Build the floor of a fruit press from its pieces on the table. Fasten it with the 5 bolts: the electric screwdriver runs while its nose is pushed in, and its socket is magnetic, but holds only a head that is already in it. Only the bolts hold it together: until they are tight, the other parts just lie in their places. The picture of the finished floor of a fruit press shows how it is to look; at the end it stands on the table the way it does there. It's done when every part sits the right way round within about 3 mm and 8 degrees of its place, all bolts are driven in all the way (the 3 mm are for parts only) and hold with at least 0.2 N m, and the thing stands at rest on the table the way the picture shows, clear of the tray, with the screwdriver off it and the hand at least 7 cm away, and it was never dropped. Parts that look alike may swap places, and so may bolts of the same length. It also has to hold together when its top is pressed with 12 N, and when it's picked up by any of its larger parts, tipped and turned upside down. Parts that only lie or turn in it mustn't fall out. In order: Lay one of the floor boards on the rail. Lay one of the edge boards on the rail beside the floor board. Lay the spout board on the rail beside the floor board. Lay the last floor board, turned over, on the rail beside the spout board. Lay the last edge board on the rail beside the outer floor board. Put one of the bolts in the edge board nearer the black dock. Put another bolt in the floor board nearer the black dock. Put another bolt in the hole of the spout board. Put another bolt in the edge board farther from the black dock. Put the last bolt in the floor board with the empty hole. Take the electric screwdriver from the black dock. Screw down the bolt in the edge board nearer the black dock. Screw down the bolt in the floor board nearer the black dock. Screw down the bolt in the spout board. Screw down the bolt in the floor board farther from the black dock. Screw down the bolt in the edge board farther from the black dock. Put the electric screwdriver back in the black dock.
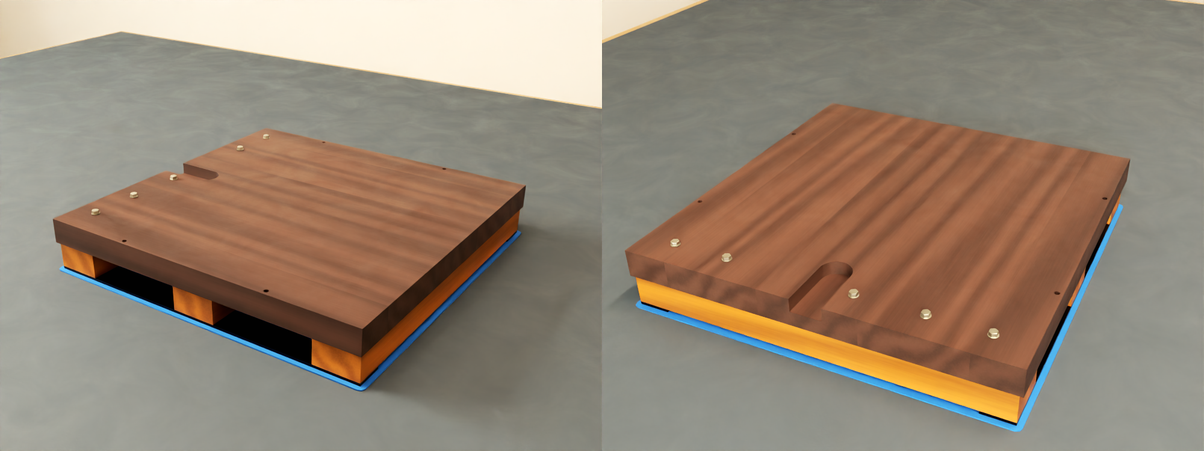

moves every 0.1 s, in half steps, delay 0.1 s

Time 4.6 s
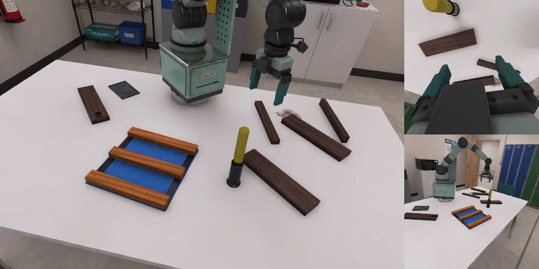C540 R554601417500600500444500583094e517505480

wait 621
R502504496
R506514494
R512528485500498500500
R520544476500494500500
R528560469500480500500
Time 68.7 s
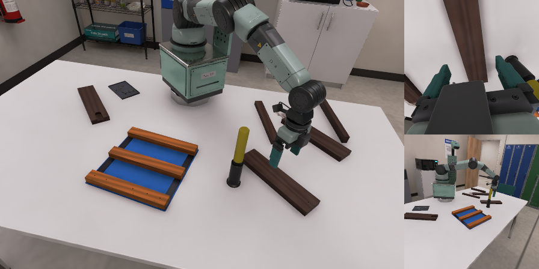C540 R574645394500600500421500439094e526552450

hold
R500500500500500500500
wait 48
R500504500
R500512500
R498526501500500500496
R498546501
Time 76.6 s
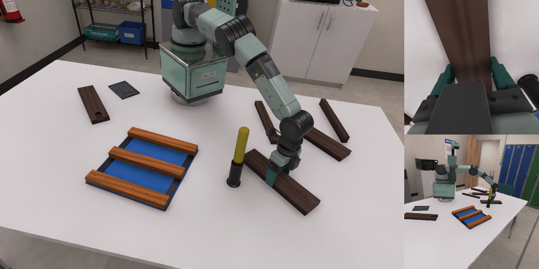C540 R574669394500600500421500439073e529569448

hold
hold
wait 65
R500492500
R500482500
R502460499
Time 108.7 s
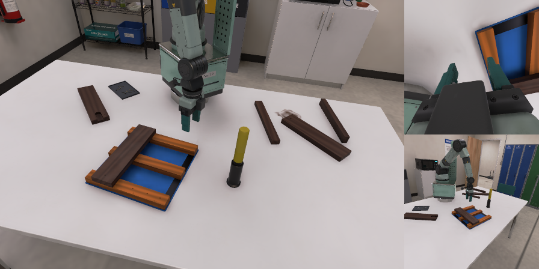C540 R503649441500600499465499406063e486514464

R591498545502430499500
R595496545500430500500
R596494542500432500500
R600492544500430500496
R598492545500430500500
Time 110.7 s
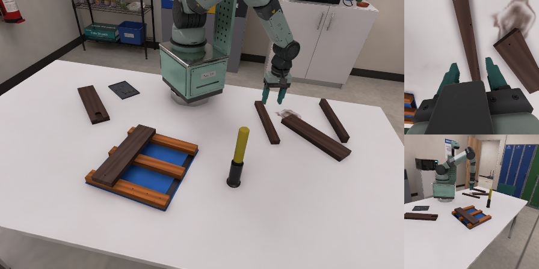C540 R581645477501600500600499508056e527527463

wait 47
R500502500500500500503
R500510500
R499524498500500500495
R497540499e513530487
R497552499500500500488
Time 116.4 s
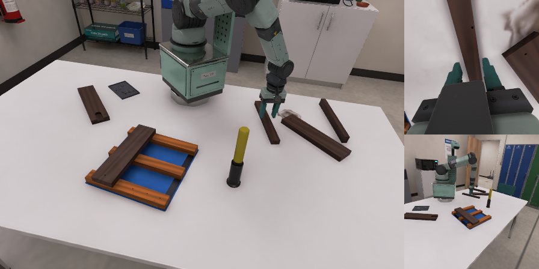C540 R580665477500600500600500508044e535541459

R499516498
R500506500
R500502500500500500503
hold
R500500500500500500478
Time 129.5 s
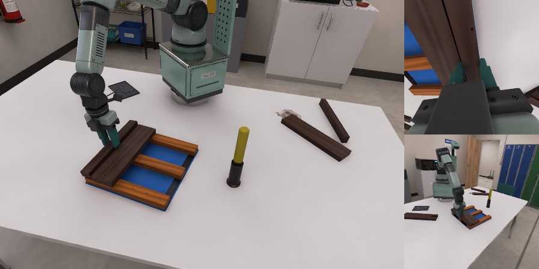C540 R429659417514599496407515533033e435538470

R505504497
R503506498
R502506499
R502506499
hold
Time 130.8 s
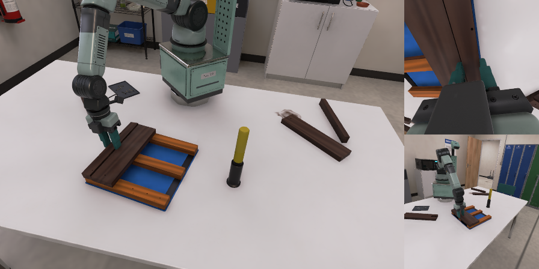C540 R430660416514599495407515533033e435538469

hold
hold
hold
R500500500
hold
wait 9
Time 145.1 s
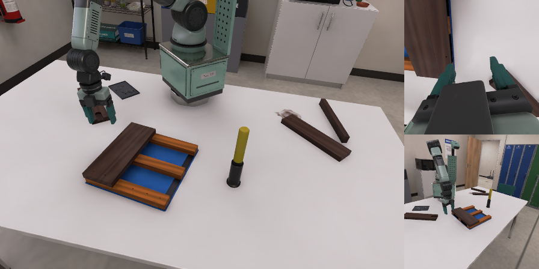C540 R414650443508600494400508504080e426524492

R448492591500472507508
R448492591501472506500
R448492588501472506503
R453492588501472506500
R455492587503472505500
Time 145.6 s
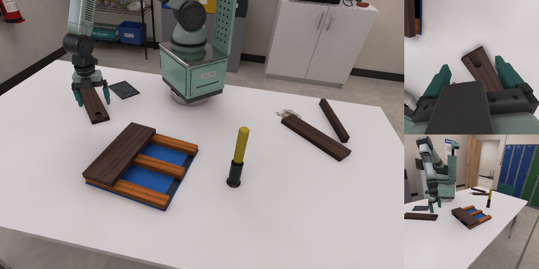C540 R399647468503600496403502476093e421521511

R455492587505472504500
R453492583505474504500
R459494575502476503500
R468496562502480503500
R478498544504488502500
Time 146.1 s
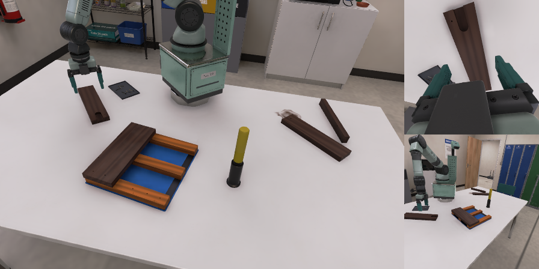C540 R388645490501600499412500453093e418520526

R485496528503492501500
R492498514
hold
hold
hold
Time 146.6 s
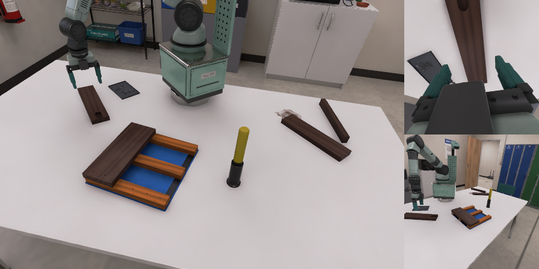C540 R385645495500600500414500448093e418520529

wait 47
R500504500
R500512500
R500526500
R502542499500500500494
R502554499
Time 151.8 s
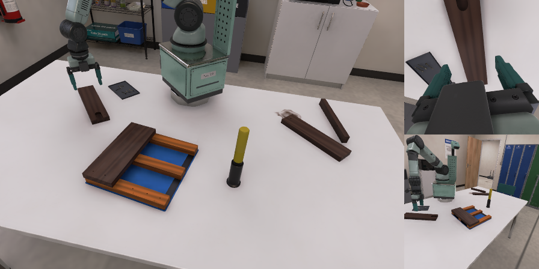C540 R385649495500600500414500448093e416524527

R500560500500500500494
R500556500
R502548499
R502538499
R500528500
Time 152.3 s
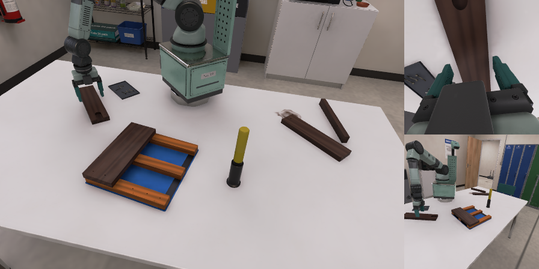C540 R385664495500600500414500448083e410533522

R498514501
R498504501498500501503
R500500500
R500500500500500500478
R500500500
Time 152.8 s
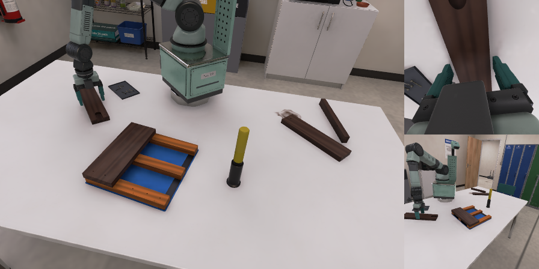C540 R385667495500600499414500448086e409535522

hold
hold
hold
hold
hold
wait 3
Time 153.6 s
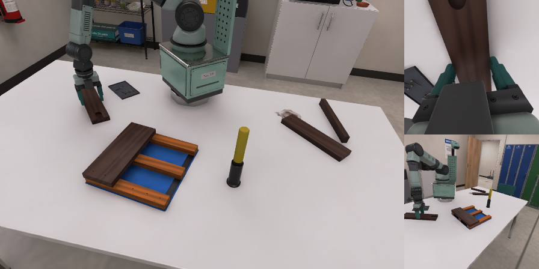C540 R385667495500600500414500448073e409535522

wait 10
R500498500
R500490500
R499478498
R499456498
R502434499
R511426491500504500500
R522430479500506500500
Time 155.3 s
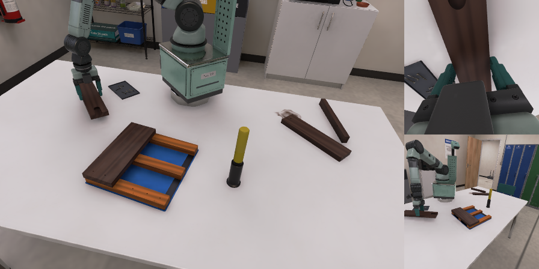C540 R385655495500600500414499449073e415525525

R540452459500512500500
R559478440502518499500
R572494430503520501500
R574498426501522502500
R573498424500522500500
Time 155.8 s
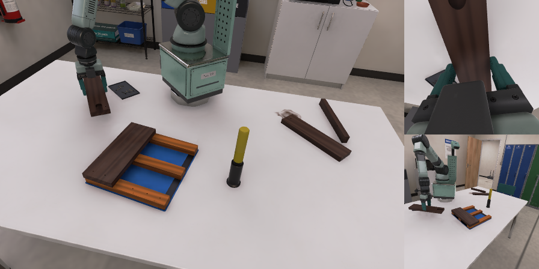C540 R400647480499600501407499462073e425516509

R575498423500522500500
R575498423501524502500
R574498422501524502500
R572500423500524500500
R568502420498524501500
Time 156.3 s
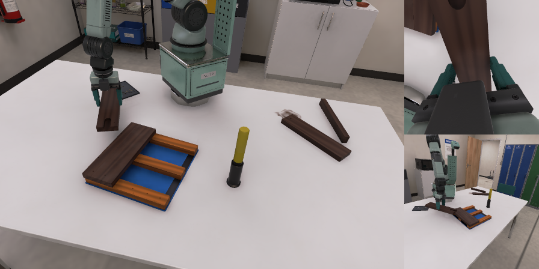C540 R421647459498600502401498485073e438515488

R570500415498522501500
R568498411501522502500e549510442
R567498410499522503500
R563498412498522501500
R564500409498522501500
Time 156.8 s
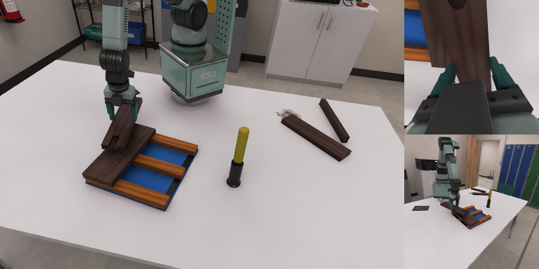C540 R440647435497600502400497507073e452518472

R559500409498520501500
R563500412498520501500
R566498417497520502500
R557506432497516502500
R544514445498514501500
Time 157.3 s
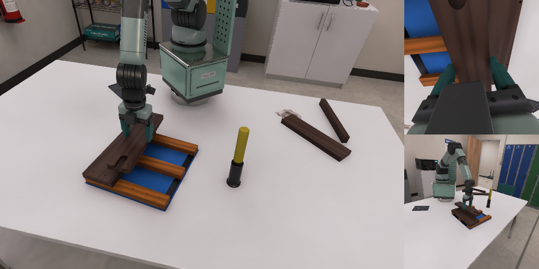C540 R457648412496600501404496527073e466525459

R528530462498510501500
R515540479
R504538491
R497526499500500500500
R496512500
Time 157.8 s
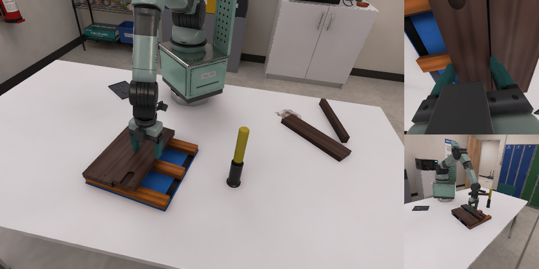C540 R462657405495600501406495533073e469533453

hold
hold
R501500502
hold
hold
R500498500500502500500
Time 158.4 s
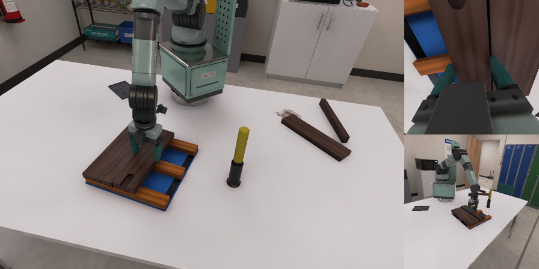C540 R462658405495600501406495533073e469534453

hold
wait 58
R498498501
R496500500
R493502500
R494504501
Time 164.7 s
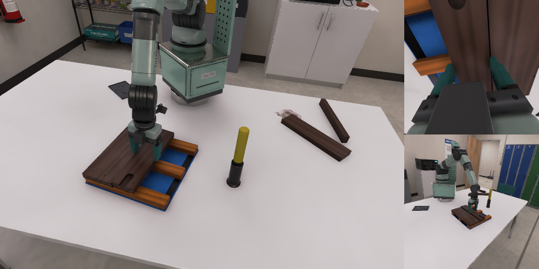C540 R461658405495600501406495534073e469534453

R497504502
R498506501
R498506501
hold
R500500500501500502500
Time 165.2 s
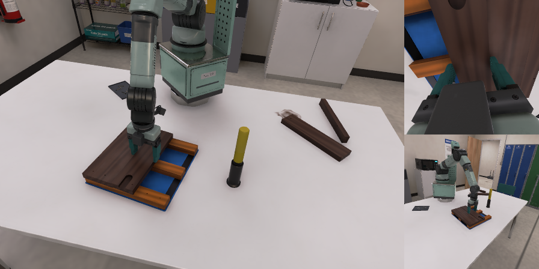C540 R461660405496600501406496533073e468535453

hold
hold
hold
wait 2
R500502500500500500514
R500502500500500500511
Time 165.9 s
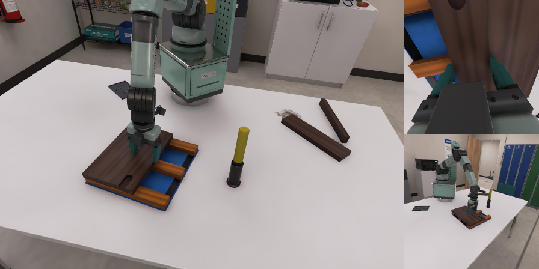C540 R461660405495600501406495533073e468535452

hold
hold
hold
hold
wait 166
R500492500
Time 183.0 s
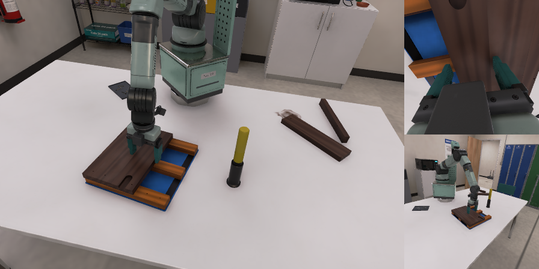C540 R461660405495600501406495533084e468535452

R501484502
R511472507500498500500
R529462513500494500504
R554470523500490500500
R574488537500486500500
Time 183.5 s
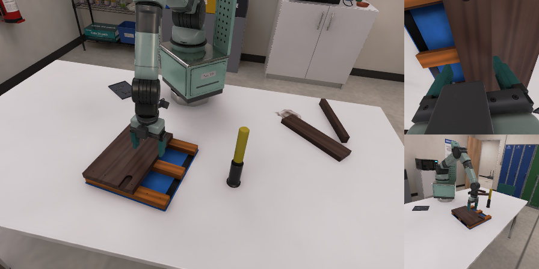C540 R467653408495600501404495529088e472528456

R587500545499484498500
R593502548501482497500
R593502548502482499500
R590502548500482500500
R590502548499482498500
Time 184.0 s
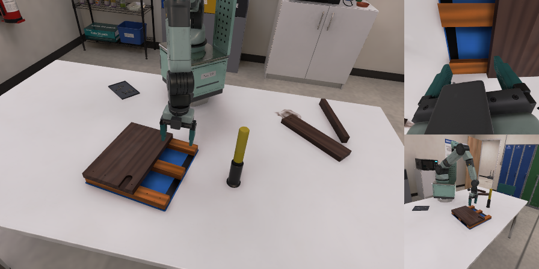C540 R492653421496600500401496513088e488521458

R593504548501482497504
R592504547502482499500
R590502548500482500500
R592502547500482500500
R595502547502482499500
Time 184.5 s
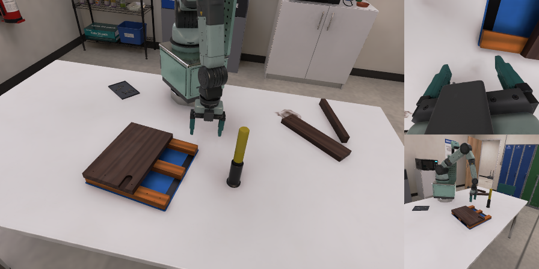C540 R517654435497600499400496495092e508519462

R597502546501482497500
R594500546499484498500
R595502547500482500500
R596504549502482499500
R593504548501482497500
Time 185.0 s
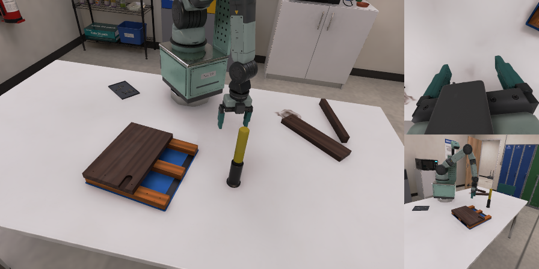C540 R544654448498600499402497479092e527519470

R592502547501482497500
R563500534500488500500e531504516
R528500515e500504496
hold
Re477504481
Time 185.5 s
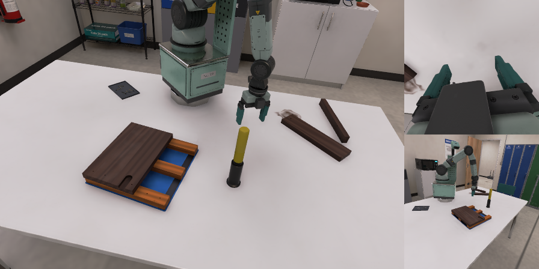C540 R557655455498600499405498470092e534520473

Re469504477
R517500508502496499500
R556498526502488499500
R586498541500484500500e543512520
R591500549500484500500
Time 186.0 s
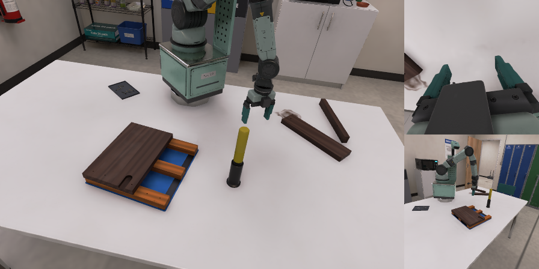C540 R568654460499600499407498463092e535522472

R594502553501482497500
R595500552501482497500
R590502548500482500500
R592502547500482500500
R588502544502484499500e538532512
